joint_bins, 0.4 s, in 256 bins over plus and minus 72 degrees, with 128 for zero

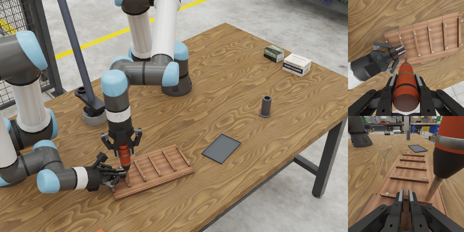R joints -12 22 155 166 26 77, 379 -128 42, 9 90 -43, 99 -10 0, 10. L joints 44 23 85 109 90 14, 426 -123 190, 1 0 -100, 50 86 0, 37. Camera 1312 -627 1140, -60 49 -63, 65 76 -2

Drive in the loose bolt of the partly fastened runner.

128 128 128 128 128 128 32 128 128 128 128 128 128 0
